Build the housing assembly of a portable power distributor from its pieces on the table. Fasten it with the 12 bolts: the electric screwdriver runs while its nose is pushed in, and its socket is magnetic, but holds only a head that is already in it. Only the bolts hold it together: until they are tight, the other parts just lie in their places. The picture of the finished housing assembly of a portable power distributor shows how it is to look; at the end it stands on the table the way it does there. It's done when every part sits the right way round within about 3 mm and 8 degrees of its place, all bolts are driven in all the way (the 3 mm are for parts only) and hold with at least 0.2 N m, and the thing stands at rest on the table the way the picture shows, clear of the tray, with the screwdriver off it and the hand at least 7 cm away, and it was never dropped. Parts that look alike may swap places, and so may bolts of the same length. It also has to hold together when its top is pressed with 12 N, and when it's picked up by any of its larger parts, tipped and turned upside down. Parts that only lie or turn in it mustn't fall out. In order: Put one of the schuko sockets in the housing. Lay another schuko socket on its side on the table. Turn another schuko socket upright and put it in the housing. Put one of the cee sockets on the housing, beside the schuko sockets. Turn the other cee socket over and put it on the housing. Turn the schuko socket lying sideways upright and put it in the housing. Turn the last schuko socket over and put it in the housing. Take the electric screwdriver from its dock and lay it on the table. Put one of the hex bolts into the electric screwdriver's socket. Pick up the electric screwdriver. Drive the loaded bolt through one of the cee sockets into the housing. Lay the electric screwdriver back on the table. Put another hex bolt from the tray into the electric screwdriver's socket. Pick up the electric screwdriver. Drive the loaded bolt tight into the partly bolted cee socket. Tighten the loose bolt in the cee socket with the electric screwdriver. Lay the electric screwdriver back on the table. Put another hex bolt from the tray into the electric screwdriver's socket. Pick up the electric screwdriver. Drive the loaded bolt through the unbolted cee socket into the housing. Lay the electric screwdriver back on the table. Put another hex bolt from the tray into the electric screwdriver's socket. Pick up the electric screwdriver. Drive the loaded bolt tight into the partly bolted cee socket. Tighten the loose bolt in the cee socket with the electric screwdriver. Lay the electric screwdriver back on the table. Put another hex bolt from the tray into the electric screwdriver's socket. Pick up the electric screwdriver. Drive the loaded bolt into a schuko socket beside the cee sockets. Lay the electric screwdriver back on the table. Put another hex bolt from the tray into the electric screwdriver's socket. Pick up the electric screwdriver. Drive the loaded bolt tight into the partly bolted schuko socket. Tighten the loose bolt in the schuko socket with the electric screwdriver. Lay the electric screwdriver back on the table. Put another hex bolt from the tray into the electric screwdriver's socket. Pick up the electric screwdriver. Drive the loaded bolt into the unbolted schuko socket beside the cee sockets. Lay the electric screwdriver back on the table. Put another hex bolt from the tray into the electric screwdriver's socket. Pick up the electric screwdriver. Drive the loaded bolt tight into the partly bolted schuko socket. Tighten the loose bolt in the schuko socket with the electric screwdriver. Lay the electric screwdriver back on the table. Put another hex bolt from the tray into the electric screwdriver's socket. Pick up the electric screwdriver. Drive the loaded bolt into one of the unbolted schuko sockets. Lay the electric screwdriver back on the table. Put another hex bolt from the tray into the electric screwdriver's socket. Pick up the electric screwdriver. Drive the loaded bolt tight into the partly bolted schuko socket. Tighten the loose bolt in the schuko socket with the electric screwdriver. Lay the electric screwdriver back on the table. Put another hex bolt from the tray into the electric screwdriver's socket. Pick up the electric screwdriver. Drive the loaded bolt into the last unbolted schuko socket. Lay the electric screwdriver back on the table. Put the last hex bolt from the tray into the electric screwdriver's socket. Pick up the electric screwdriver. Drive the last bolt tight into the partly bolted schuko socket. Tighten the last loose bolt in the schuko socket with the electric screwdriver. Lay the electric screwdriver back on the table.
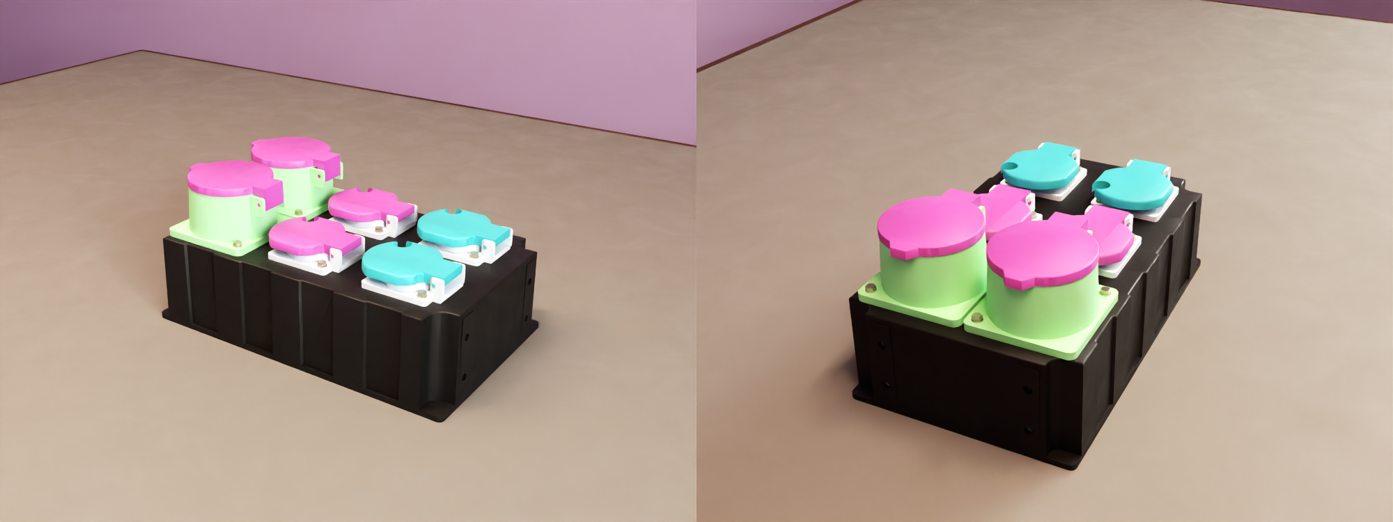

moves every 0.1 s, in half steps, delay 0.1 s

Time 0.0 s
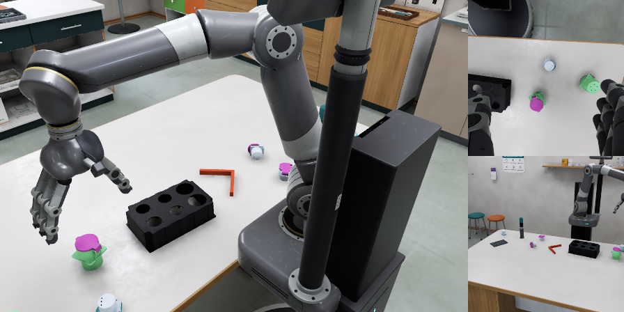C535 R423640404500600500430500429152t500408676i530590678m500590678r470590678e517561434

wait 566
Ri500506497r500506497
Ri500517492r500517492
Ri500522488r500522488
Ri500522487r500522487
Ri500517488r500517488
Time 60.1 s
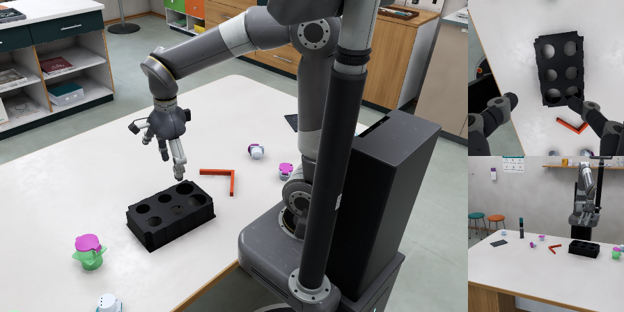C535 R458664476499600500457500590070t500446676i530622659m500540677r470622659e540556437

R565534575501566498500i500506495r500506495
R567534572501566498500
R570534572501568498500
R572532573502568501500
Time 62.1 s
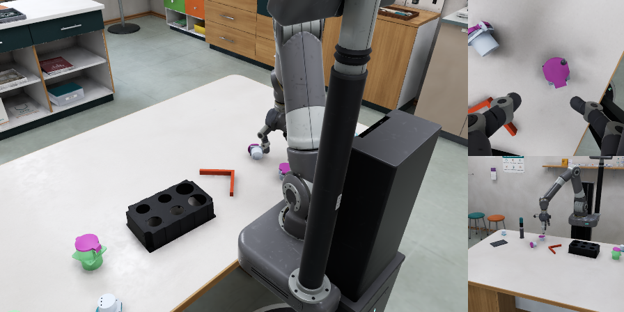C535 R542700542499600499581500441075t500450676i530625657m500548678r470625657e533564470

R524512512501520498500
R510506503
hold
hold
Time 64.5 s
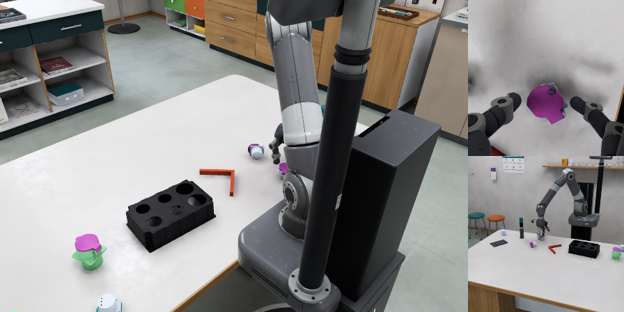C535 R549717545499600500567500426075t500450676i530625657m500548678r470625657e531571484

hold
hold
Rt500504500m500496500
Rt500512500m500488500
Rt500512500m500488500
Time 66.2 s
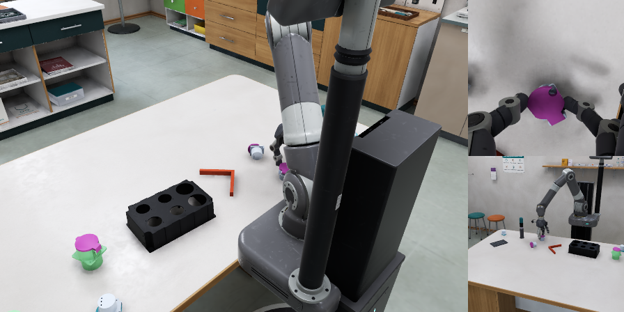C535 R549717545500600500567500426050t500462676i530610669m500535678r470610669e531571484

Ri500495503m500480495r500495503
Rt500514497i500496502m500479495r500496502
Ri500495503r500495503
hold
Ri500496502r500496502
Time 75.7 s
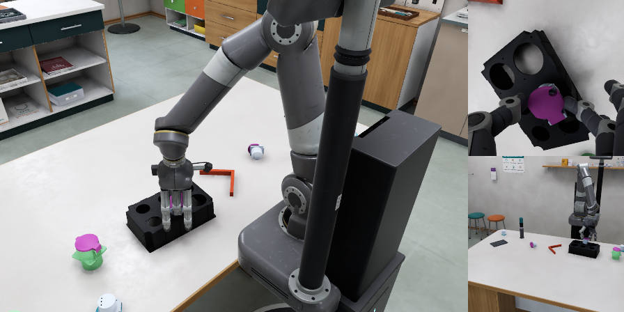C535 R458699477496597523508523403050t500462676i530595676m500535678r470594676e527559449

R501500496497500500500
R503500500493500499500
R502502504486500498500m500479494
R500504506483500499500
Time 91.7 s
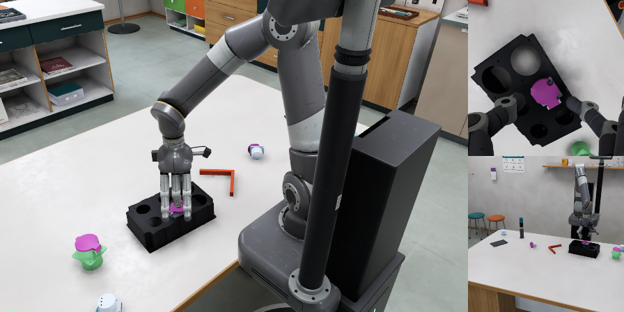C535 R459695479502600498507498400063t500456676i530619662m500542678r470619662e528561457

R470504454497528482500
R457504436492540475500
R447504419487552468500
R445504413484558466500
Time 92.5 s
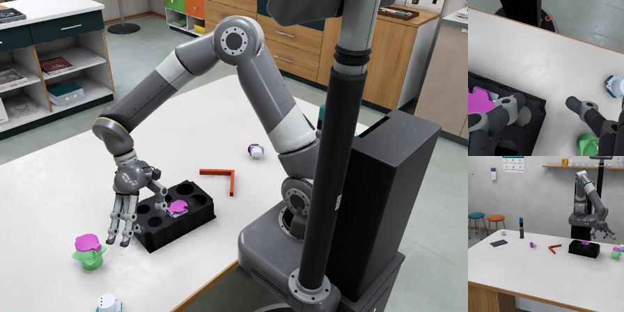C535 R441696449530591470441493420061t500456676i530619662m500541678r470619662e500576469

R450508411464562480500
R451508412463562485500
R452512421462560489500
R459518434465554495500
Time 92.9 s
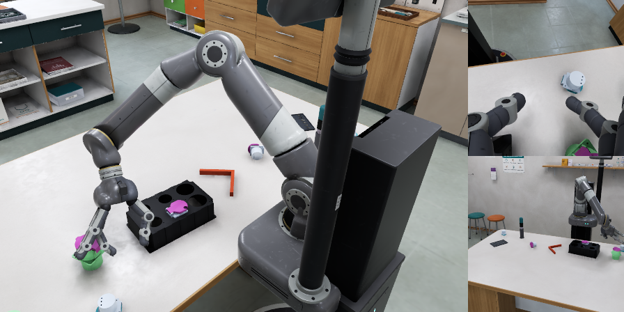C535 R429697428523574437410491457061t500457676i530619662m500541678r470619662e491585475

R468526447473546498500
R480534462480534502500
R490542478487520503500
R496546492493510502500
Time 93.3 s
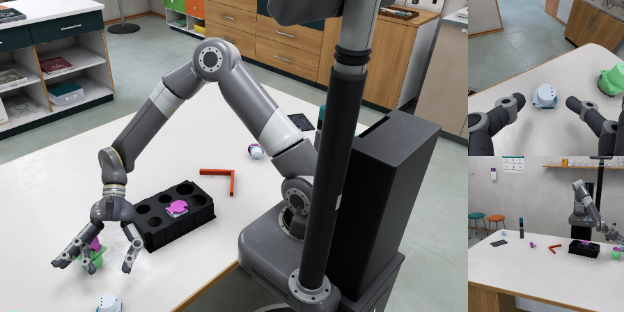C535 R421703415502558419401490490061t500457676i530619662m500541678r470619662e489593482

R501542498
R503534500
R500522500
R499514502
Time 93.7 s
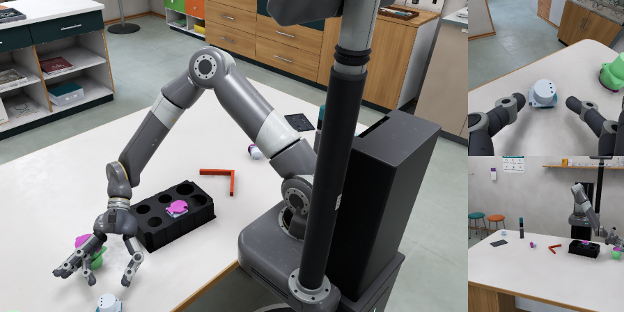C535 R421712413498556417401489495061t500457676i530619662m500541678r470619662e486599486

Rr500506494
Rr500507494
Rr500507493
hold
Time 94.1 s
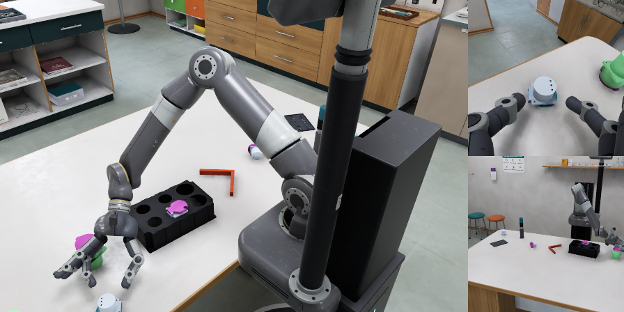C535 R421713413497558418401488495061t500457676i530619662m500541678r470621660e486599486

Rr500504495
Rr500500499
Rr500500499
Rr500500499
Rr500503496
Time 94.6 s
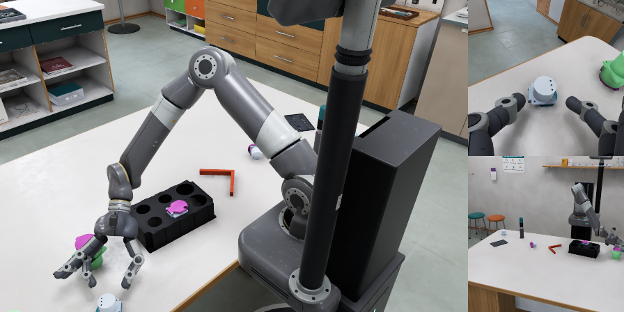C535 R421713413497558418401487495061t500457676i530619662m500541678r470620661e486599486

Rr500505494
Rr500509491
Rr500506493
R500506500r500506493
R501510496r500505493
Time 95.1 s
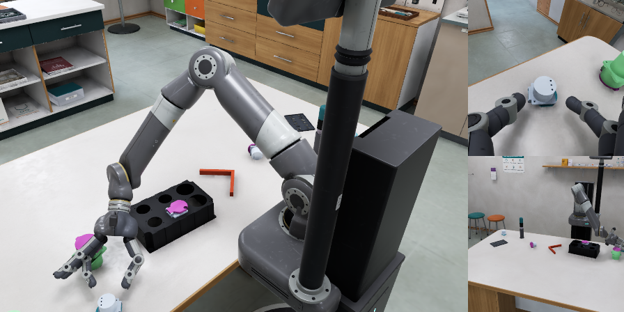C535 R421713413497558418401488495061t500457676i530619662m500541678r470621660e486599486

R503516487494502495500r500506492
R502524476492502494500r500507491
R499530467r500508490
R497526469493500496500r500509488
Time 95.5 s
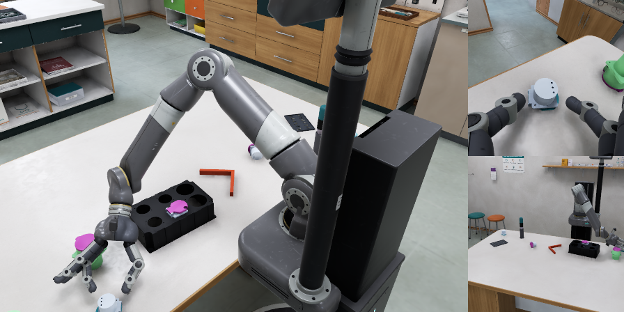C535 R421715410497557418401489496061t500457676i530619662m500541678r470623659e484601486

R499522470r500504495
R500516479r500500499
R502508488r500499501
hold
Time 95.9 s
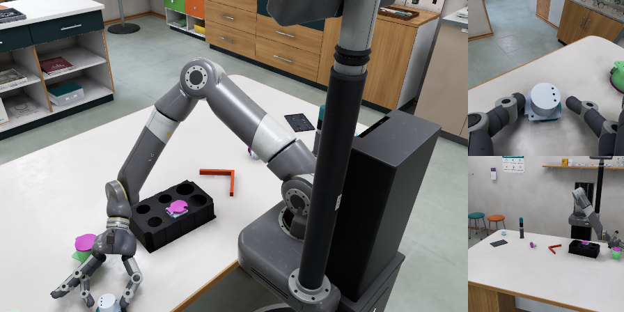C535 R420720404498555416401490496061t500457676i530619662m500541678r470624658e480606486

hold
R500500500r500504497
Rt500507500m500493500r500502498
Rt500512500m500488500
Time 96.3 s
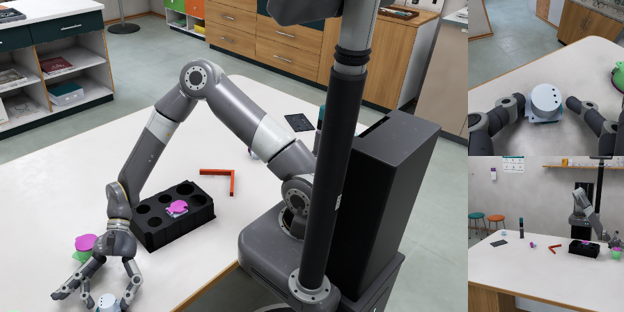C535 R421721403498554416401490496061t500457676i530619662m500541678r470623658e480607486

Rt500512500m500488500r500501499
Rt500512500m500489500
Rt500503499i500505495m500496499r500499500
Rt500507498i500503498m500489497r500495505
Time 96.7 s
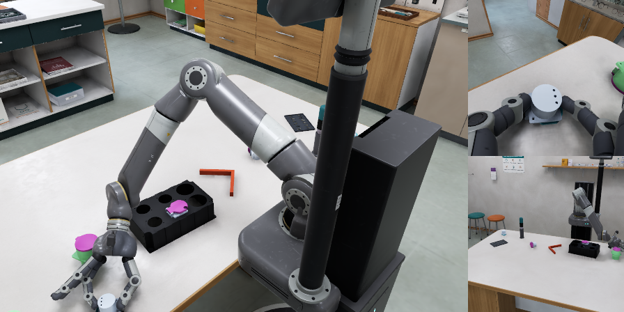C535 R421720403498554416401490496040t500467676i530619662m500530678r470625657e480607486

Rt500511496i500499501m500481493r500493506
Rt500513496i500495504m500480493r500492506
Rt500515496i500491506m500479493r500492506
Rt500514496i500492506m500480494r500492506
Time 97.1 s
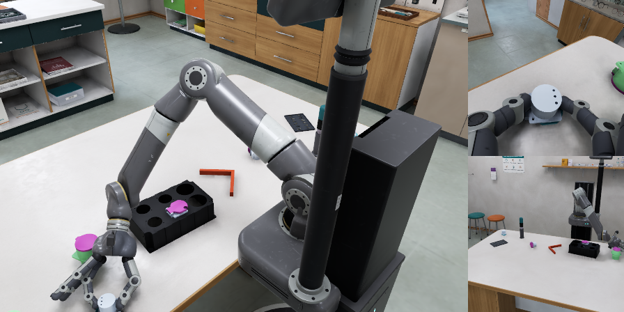C535 R421721403498554416401490496038t500467676i530618663m500528677r470618663e480607486

Ri500493505r500492505
Ri500492505r500492505
Ri500495503r500492505
Ri500497502r500492505
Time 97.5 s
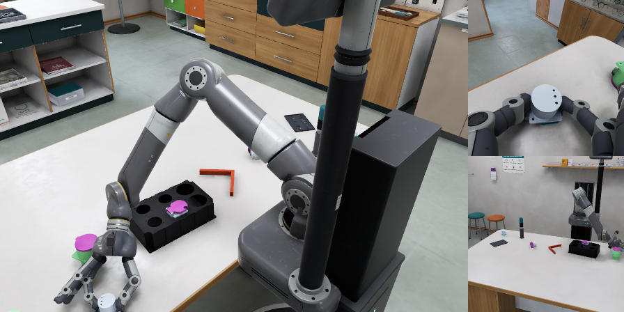C535 R421721403498554416401490496037t500468676i530608670m500528678r470608669e480607486

Ri500496502r500492505
Ri500497502r500494503
Ri500498501
Ri500498501
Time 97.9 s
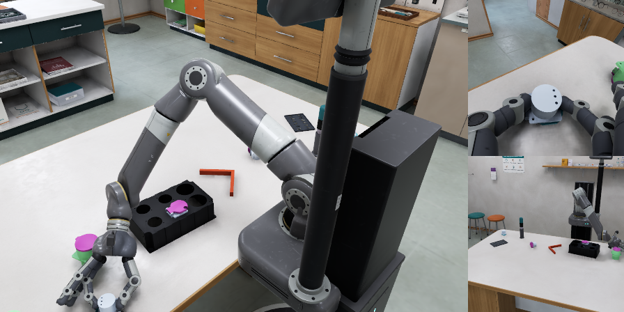C535 R421721403498554416401490496037t500468676i530603673m500528678r470599675e480607486

Ri500499500r500497501
Ri500499500
Ri500498501
Ri500497501
Ri500496502
hold
Ri500497501
hold
hold
Ri500499500
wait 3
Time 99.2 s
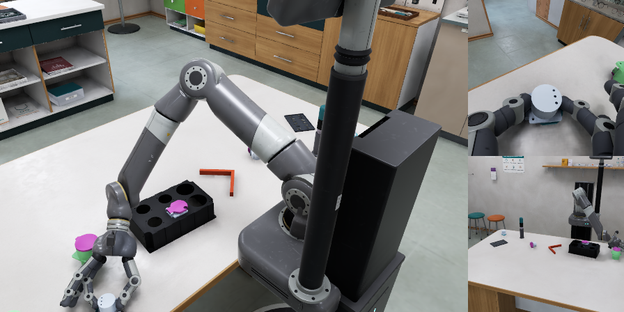C535 R421721403498554416401490496037t500468676i530594676m500528678r470595676e480607486

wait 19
R500494500
R500484500
R501466498
R501446498e520456483
R499430504504500501500
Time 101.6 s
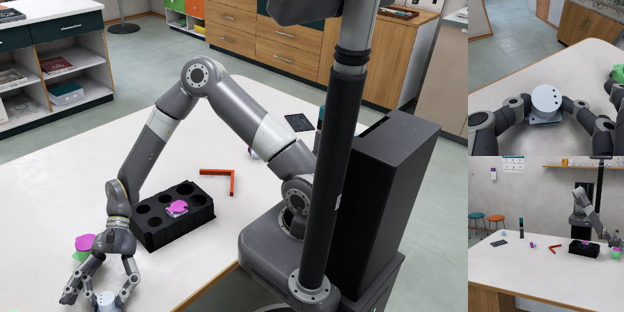C535 R421715403498555416401490496037t500468676i530594676m500528678r470595676e483601484

R494420513510502501500
R486422530517504501500
R476434548526506503500
R467452561534508503500
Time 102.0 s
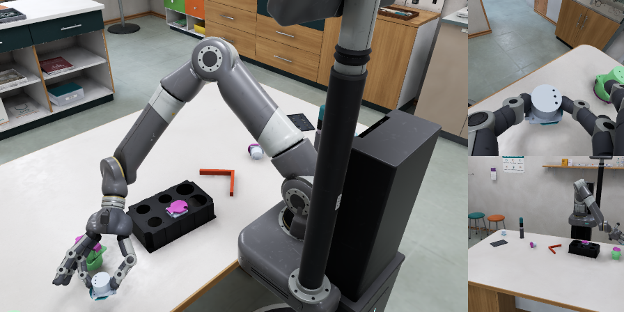C535 R419701407495561421401489498037t500468676i530594676m500528678r470595676e490588478

R464466571541510501500
R462476580546512502500
R462484583547512503500
R461488584548512501500
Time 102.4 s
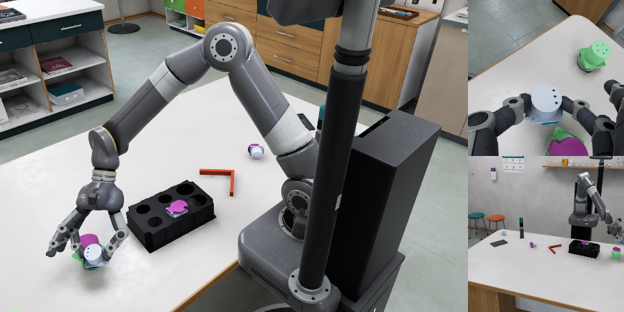C535 R412693423489581443401488502037t500468676i530594676m500528678r470595676e497576464

R461494584550512500500
R461496584550512500500
R458498585550510500500
R458498585551510498500
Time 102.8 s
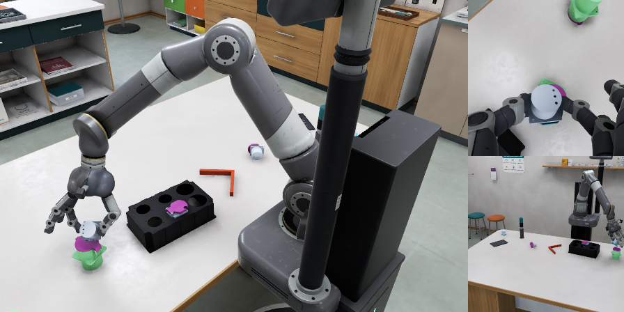C535 R403692442485596475401486507037t500468676i530594676m500528678r470595676e497572453

R459500583551512498500
R460504582551512498500
R462516583549512497500
R459530580548512496500
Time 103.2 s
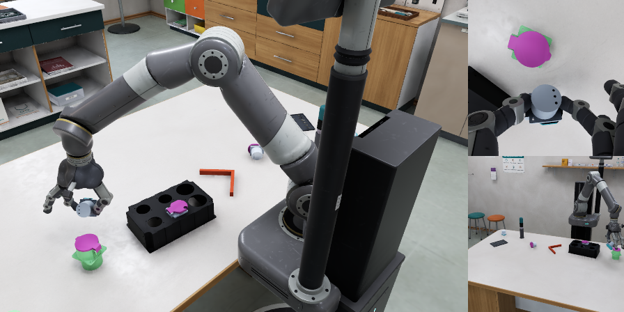C535 R394691461486598512402485510037t500468676i530594676m500528678r470595676e490575443

R459544577548510496500
R461552572546510494500
R466558565544510495500
R472564555538508495500
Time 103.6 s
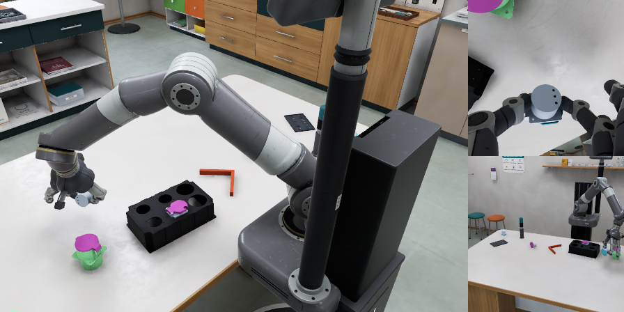C535 R386699479492589544402485514037t500468676i530594676m500528678r470595676e475588434

R480568543529504496500
R486562530521502497500
R493552518514500499500
R496540507
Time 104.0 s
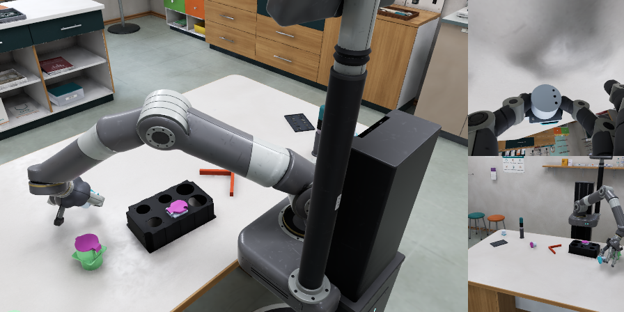C535 R381712489498578563402485516037t500468676i530594676m500528678r470595676e464604428

R499528502
R501516498
hold
hold
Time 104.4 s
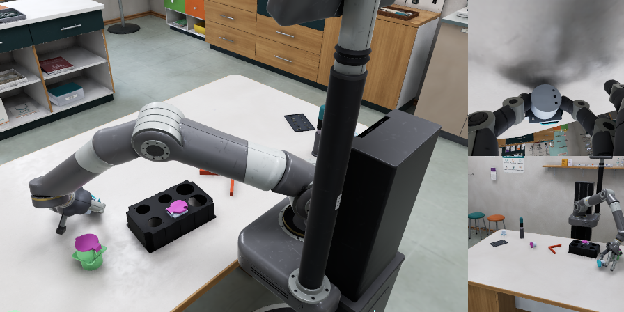C535 R380719490498576565402485515037t500468675i530594676m500528678r470595676e461609426

hold
hold
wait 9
R500500500500502500500
R500506500503502500500
